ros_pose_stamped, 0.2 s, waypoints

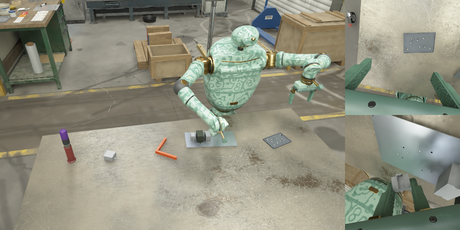R 450 -214 82, -58 40 -71, 12 -82 -56, 28. L 513 216 279, 0 0 -100, 0 -100 0, 110. Base. Camera 1580 -759 1090, -79 17 -59, 21 98 1
right_pose: {position: {x: 0.4495, y: -0.2138, z: 0.0816}, orientation: {x: -0.913, y: -0.144, z: 0.278, w: 0.262}}
right_gripper: {position: 0.0283}
left_pose: {position: {x: 0.5125, y: 0.2159, z: 0.2787}, orientation: {x: 1.000, y: 0.002, z: 0.000, w: 0.000}}
left_gripper: {position: 0.1100}
base: {forward: 0.0000, left: 0.0000, turn_left: 0.000}

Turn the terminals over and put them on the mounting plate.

right_pose: {position: {x: 0.4510, y: -0.2059, z: 0.0801}, orientation: {x: -0.919, y: -0.094, z: 0.319, w: 0.212}}
right_gripper: {position: 0.0154}
left_pose: {position: {x: 0.5121, y: 0.2163, z: 0.2793}, orientation: {x: 1.000, y: 0.002, z: 0.000, w: 0.001}}
base: {forward: 0.0000, left: 0.0003, turn_left: 0.000}
